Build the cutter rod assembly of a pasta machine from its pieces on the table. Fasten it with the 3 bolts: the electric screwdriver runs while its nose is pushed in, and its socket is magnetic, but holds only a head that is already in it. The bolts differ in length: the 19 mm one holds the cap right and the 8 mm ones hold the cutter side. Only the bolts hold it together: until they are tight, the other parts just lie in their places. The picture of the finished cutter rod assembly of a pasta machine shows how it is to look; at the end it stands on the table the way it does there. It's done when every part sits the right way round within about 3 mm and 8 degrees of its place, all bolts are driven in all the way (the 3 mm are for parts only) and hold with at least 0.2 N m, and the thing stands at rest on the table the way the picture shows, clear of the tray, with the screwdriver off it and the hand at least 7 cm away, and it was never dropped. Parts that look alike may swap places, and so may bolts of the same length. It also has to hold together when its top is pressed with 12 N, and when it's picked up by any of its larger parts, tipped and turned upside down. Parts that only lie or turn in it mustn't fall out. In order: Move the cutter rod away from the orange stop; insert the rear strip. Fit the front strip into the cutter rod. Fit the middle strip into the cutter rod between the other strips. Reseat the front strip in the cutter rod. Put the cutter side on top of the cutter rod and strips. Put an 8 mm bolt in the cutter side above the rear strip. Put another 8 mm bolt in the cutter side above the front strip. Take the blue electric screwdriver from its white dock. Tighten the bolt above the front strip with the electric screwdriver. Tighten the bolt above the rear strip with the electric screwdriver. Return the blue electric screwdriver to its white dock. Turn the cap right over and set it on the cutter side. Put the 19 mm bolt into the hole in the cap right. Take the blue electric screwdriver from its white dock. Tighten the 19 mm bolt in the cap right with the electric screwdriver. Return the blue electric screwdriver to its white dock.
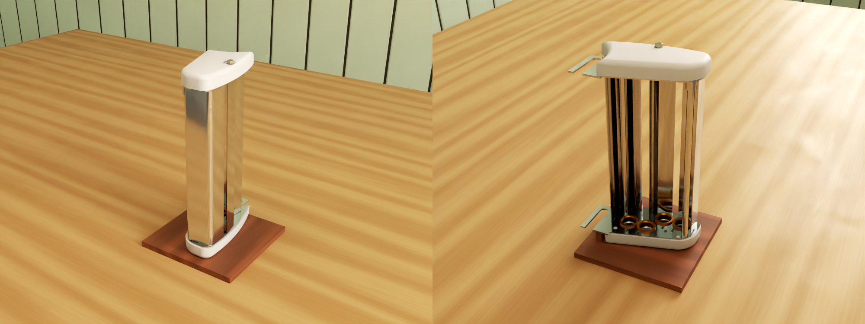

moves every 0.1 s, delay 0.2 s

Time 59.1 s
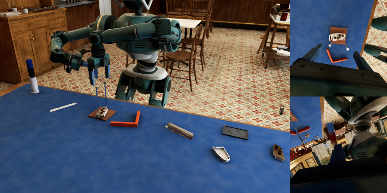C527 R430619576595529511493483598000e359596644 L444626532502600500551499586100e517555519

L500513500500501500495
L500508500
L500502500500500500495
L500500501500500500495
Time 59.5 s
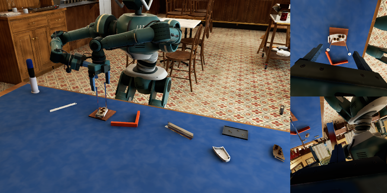C527 R430619576595529511493483598000e359596644 L444632532502600500552499585095e516558519

L500499500500500500495
L500500500500500500495
L500500500500500500495
L500500500500500500495
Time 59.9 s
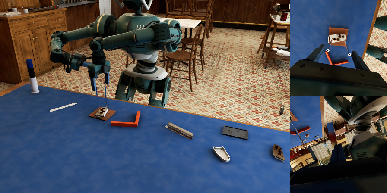C527 R430619576595529511493483598000e359596644 L444632532502600500552499585085e516558519

L500500500500500500495
L500500500500500500495
L500500500500500500495
L500500500500500500495
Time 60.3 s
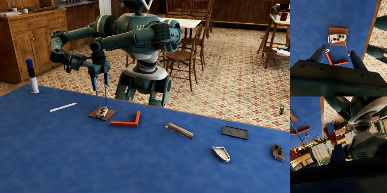C527 R430619576595529511493483598000e359596644 L444632532502600500552499585075e516558519

L500500500500500500495
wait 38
L500493500
L500484500
L508475498
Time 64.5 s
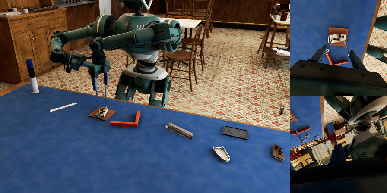C527 R430619576595529511493483598000e359596644 L444631532502600500552499585073e516558519

L521472496499502500500
L535477494499505500500e536484497
L545489493500507499500
L550496493500509499500
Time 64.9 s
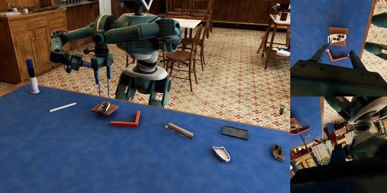C527 R430619576595529511493483598000e359596644 L452621530502600499555500584073e526552518

L552498492500510499500
L552499491500510499500
L552499491501511499500e552504506
Re499497499 L551499491501511499500
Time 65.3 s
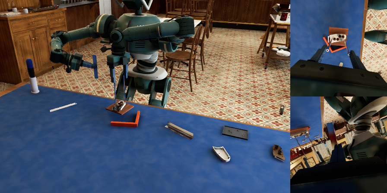C527 R430619576595529511493483598000e359596644 L474620527502600498566500575073e548553517

L551499491500511499500
L551500491500510500500
L550500491501510500500
L547504492501509500500
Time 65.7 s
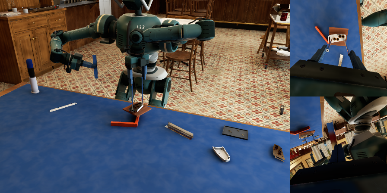C527 R430619576595529511493483598000e359595643 L496620524502600498577499563073e571557523

L543510493500507500500
L532518495500504500500
L517524497500502500500
L505523499500501500500e504505502
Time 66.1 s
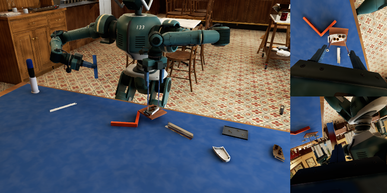C527 R430619576595529511493483598000e359595643 L514624521501600499584499555073e589565533

L501518500
L500510500
hold
hold
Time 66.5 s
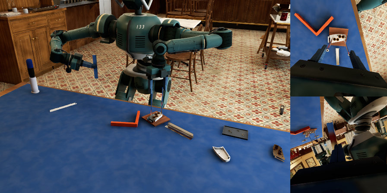C527 R430619576595529511493483598000e359595643 L516632521501600499584499554073e590567533

R500500500
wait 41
L500500500500500500519
L500501500
hold
hold
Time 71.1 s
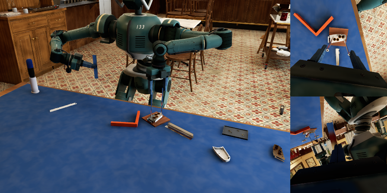C527 R430619576595529511493483598000e359595643 L516632521501600499584499554083e590567533

hold
L500496500
L500491500
L500487500
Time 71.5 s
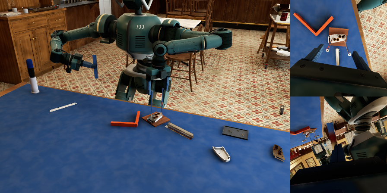C527 R430619576595529511493483598000e359595643 L516632521501600499584499554092e590567533

L501485500
L499479500500502500500
L496471501500506500500
L491469505500513499500
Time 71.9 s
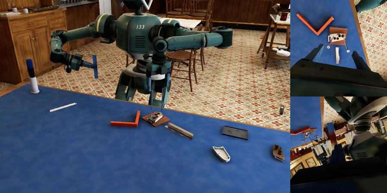C527 R430619576595529511493483598000e359595643 L516625521501600499585500553092e590566534

L484473509500522499460
L479479511501528500460e481483490
L478483511501530500460
L480486510501530500460
